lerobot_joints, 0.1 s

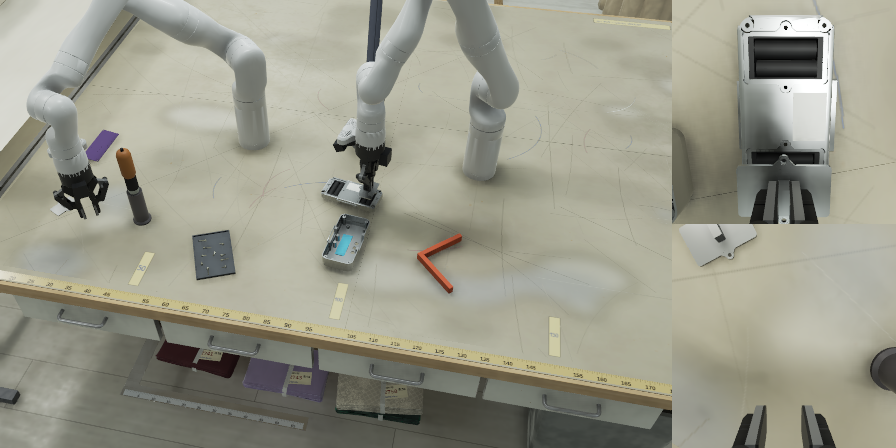R joints -47 45 -25 84 22 55 52, 510 -617 99, 0 0 -100, -59 80 0, 24. L joints 42 29 -18 124 18 30 27, 251 47 76, 0 0 -100, -98 20 0, 7. Camera 1592 258 1328, -68 -15 -72, -21 98 -1
{"right_j1.pos": -46.8, "right_j2.pos": 45.4, "right_j3.pos": -25.1, "right_j4.pos": 84.0, "right_j5.pos": 21.6, "right_j6.pos": 55.5, "right_j7.pos": 52.5, "right_grip.pos": 28, "left_j1.pos": 41.9, "left_j2.pos": 28.6, "left_j3.pos": -18.5, "left_j4.pos": 124.1, "left_j5.pos": 17.8, "left_j6.pos": 29.5, "left_j7.pos": 27.4, "left_grip.pos": 8}

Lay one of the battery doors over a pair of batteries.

{"right_j1.pos": -53.4, "right_j2.pos": 46.3, "right_j3.pos": -27.3, "right_j4.pos": 83.1, "right_j5.pos": 23.6, "right_j6.pos": 56.2, "right_j7.pos": 65.2, "right_grip.pos": 28, "left_j1.pos": 42.9, "left_j2.pos": 30.2, "left_j3.pos": -17.2, "left_j4.pos": 125.0, "left_j5.pos": 19.0, "left_j6.pos": 26.6, "left_j7.pos": 26.2, "left_grip.pos": 0}
